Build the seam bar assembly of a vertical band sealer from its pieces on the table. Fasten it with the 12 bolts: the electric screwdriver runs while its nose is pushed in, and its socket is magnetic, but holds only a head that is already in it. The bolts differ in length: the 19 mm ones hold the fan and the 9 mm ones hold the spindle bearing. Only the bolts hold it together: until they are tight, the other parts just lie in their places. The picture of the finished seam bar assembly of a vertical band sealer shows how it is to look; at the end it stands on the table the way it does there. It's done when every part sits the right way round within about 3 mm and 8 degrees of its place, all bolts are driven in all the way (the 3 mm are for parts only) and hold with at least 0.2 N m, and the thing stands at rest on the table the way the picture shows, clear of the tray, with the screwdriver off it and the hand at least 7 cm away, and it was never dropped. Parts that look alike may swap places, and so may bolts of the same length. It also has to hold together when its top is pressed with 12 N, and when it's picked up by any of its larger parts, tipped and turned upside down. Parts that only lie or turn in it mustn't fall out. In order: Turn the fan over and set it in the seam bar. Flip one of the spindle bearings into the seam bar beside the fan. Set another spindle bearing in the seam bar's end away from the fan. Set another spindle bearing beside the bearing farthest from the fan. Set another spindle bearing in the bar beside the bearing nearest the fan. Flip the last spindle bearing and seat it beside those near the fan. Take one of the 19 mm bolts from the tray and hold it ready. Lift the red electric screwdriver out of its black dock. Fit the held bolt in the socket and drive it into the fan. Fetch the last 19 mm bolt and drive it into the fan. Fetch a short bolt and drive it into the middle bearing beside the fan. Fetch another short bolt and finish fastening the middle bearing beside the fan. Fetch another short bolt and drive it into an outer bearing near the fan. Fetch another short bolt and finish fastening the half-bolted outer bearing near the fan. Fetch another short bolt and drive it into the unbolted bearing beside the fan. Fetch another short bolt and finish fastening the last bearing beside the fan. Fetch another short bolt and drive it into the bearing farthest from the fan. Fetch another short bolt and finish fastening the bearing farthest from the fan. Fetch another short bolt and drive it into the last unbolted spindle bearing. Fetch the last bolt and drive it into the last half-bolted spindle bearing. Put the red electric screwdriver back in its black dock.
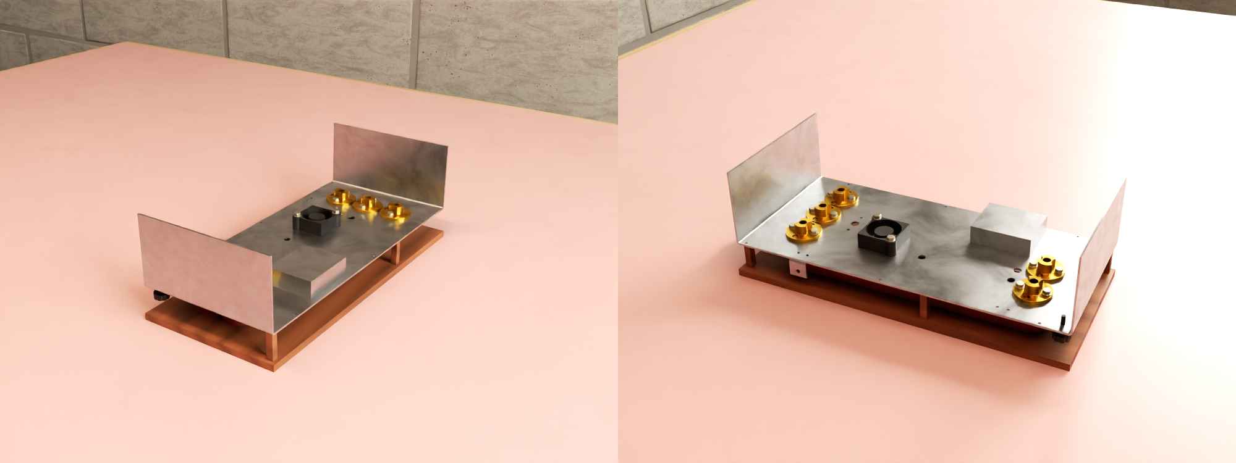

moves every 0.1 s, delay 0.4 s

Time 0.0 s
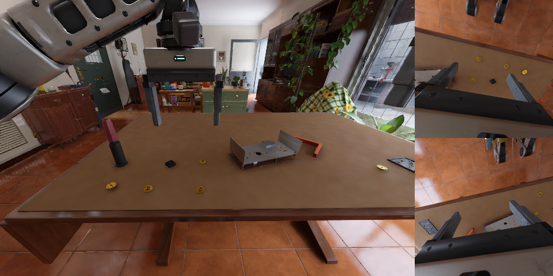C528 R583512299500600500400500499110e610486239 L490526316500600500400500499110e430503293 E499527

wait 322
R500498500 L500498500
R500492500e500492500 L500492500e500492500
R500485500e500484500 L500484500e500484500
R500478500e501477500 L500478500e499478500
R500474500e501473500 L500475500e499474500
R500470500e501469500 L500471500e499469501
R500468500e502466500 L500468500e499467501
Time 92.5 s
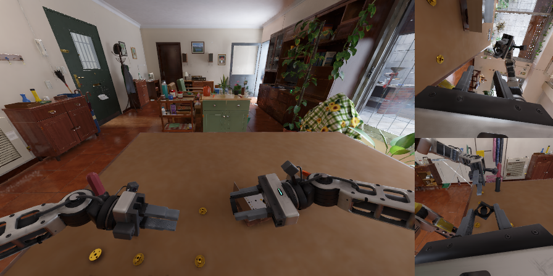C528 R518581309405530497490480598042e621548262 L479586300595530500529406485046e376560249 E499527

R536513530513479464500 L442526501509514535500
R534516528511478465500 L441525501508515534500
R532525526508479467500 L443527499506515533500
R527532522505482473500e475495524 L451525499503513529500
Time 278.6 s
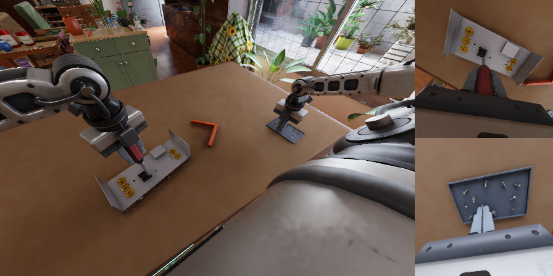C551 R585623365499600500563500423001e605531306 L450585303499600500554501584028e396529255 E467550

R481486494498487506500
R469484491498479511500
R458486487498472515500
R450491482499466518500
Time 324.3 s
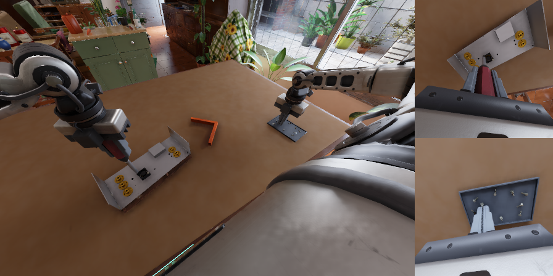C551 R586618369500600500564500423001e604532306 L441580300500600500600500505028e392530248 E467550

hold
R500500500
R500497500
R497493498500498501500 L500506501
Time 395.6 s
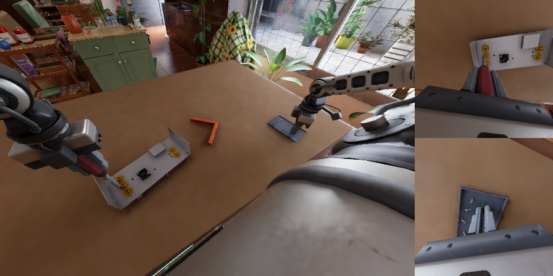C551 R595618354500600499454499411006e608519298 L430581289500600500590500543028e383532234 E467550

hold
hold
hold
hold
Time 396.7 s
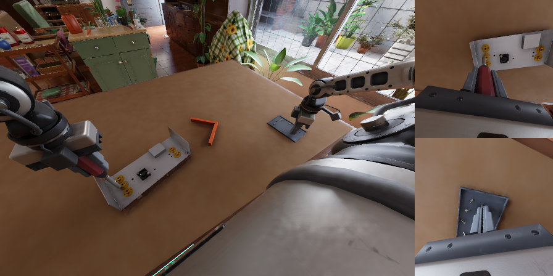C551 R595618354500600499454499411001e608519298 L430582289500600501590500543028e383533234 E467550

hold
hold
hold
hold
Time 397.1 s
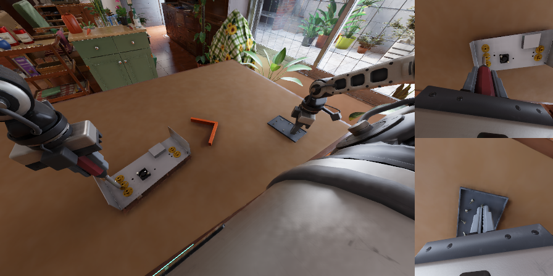C551 R595618354500600500454500411001e606516300 L430582289500600501590500543028e384537234 E467550

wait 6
L500502500
L500505500
L500506500
L500507500
hold
L500505500
L500505500
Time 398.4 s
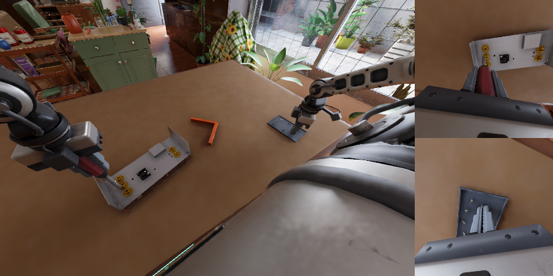C551 R595618354500600500454500411001e606516300 L430582289500600501590500543028e384537234 E467550

hold
hold
hold
Le500507499
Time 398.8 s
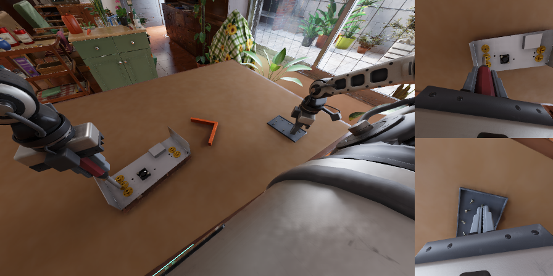C551 R595618354500600500454500411001e606517300 L429583289500600501590500543028e384537234 E467550

L500506500
hold
L500506500
L500507500
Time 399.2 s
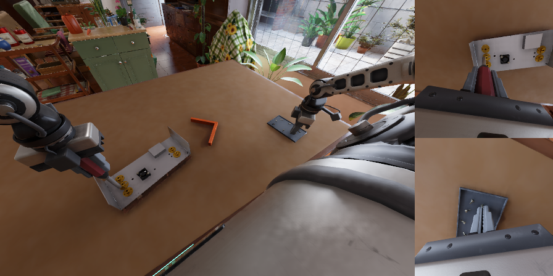C551 R595618354500600500454500411001e606517300 L429583289500600500590500543028e384537234 E467550

hold
R500500500
R500498500
R498494499
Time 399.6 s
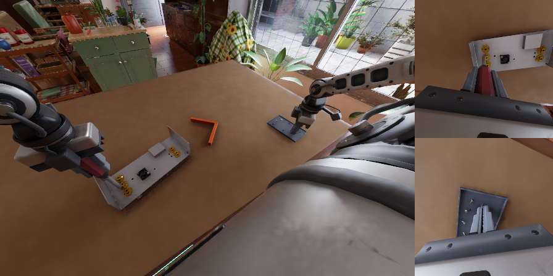C551 R595618354500600500454500411001e606516300 L429583289500600500590500543028e384538234 E467550

R493489498500495502500
R487486496499489504500
R478485492498480506500 L500507500
R470485489499472509500
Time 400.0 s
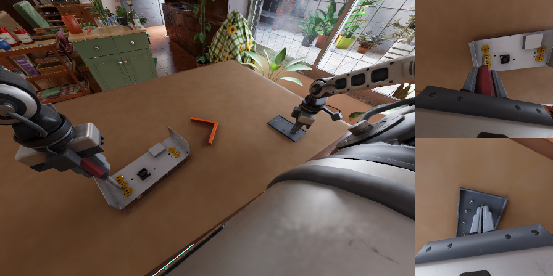C551 R595618354500600500454499411001e606516300 L429583290500600500590500543028e384539234 E467550

R464488485499465513500 L500507500
R462493481500460515500
R461496481503458516500 L500507500
R460496481505459517500
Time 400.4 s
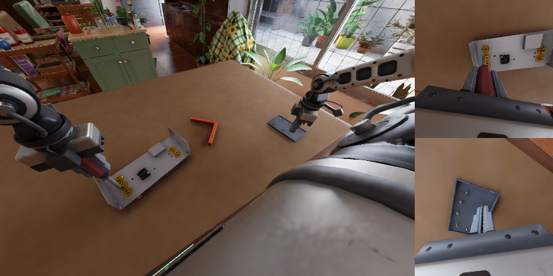C551 R590612352494600498469496405001e606513298 L429583290500600500590500543028e384539234 E467550

R460496480506459517500
R460496479508460518500 L500507500
R459496479510461520500
R458496479513461521500
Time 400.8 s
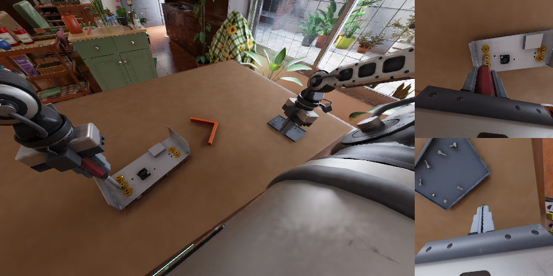C551 R574609344477597491527498404001e607512295 L429584290500600500590500543028e384539234 E467550

R458495479515462521500 L500507500
R458495479516464521500
R459494480518466522500
R460494481519467524500
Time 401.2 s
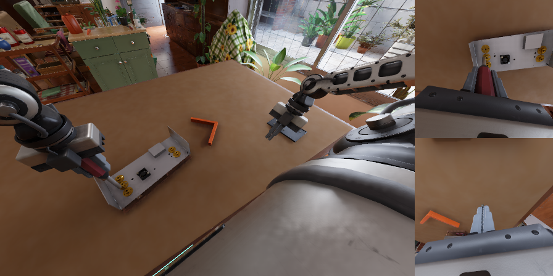C551 R556607335458589483574522436001e609515294 L429584290500600500590500543028e384539234 E467550

R460495481521468524500
R460496481523470525500 L500507500
R460495481525471525500
R460494480526473526500
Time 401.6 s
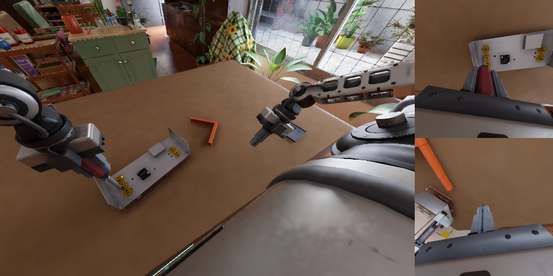C551 R540605327444580477583553483001e609519295 L429584290500600500590500543028e384539234 E467550

R459494481527475526500
R459494482528477527500
R459494483529479527500
R460493484530481528500
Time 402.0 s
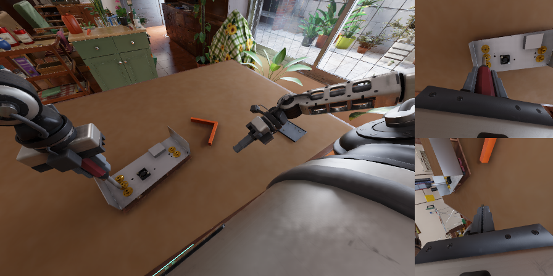C551 R521602318428563471548576545001e608526299 L429584290500600500590500543028e384539234 E467550

R462493482530483527500
R464493481529486525500
R466495483524490521500
R470497486517493516500e484521511
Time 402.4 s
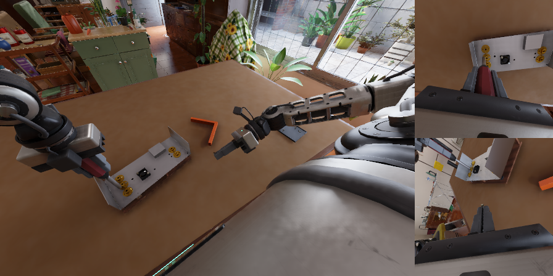C551 R503599309417545466498557582001e604534306 L429584290500600500590500543028e384539234 E467550

R478499490510496509500
R486499494505498504500
R494500498502499502500
R498500500
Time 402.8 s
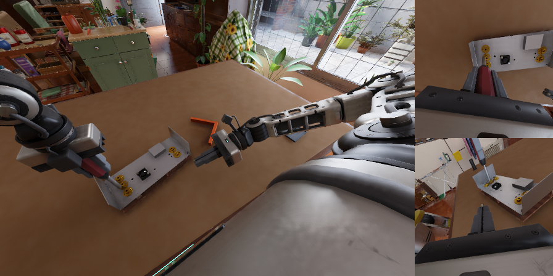C551 R489597302412529463467518593001e597545312 L429584290500600500590500543028e384539234 E467550

hold
hold
hold
hold
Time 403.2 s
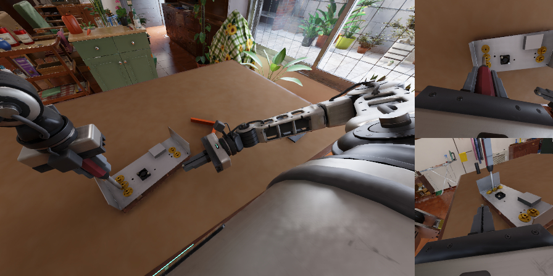C551 R480596299411523462461501592001e593550314 L429584290500600500590500543028e384539234 E467550

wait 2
L500503500
L500497500
L503490500
L507486501500502500500
L517479502500505499500
L526477504500507499500
L536477505500510500500
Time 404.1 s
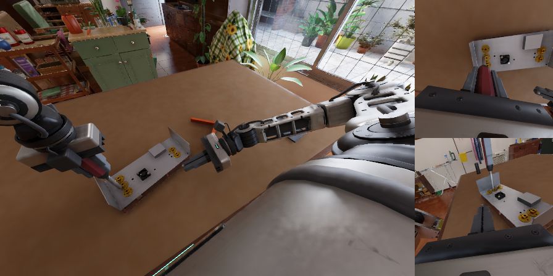C551 R480596299410523462461501592001e593550314 L429583289500600500590500543028e384538234 E467550

L544480506500512500500
L548482507500513500500
L549483507500514499500
L550483507500514499500
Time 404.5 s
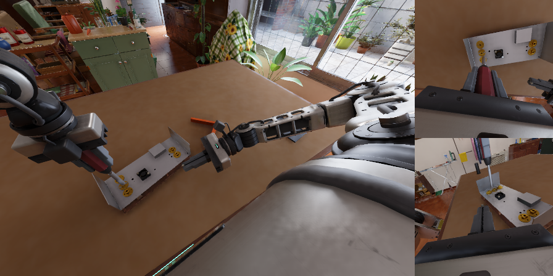C551 R480596299411523462461501592001e593550314 L436576290500600500593500537028e386535240 E467550

L550485507500514500500
L545488507500512500500
L538491505500510499500
L528495504500507499500
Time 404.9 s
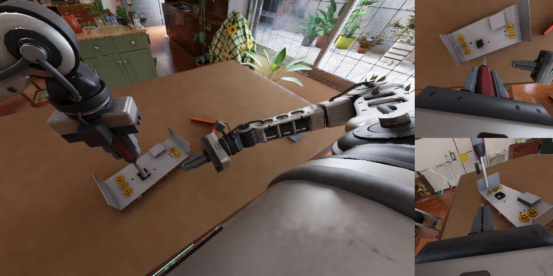C551 R480596298410523462461501592001e593550314 L456568293500600500598500519028e398530254 E467550

L518498503500504500500
L509500502500502500500
L503500500
hold
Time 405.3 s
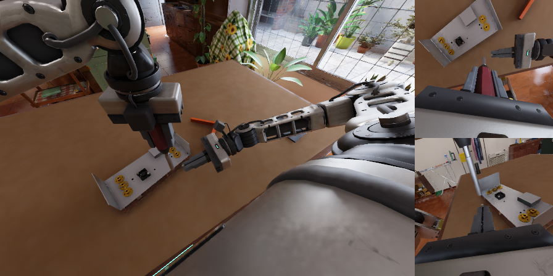C551 R480596298410523462461501592001e593550314 L475563296500600499600500500028e412526265 E467550

hold
hold
hold
hold
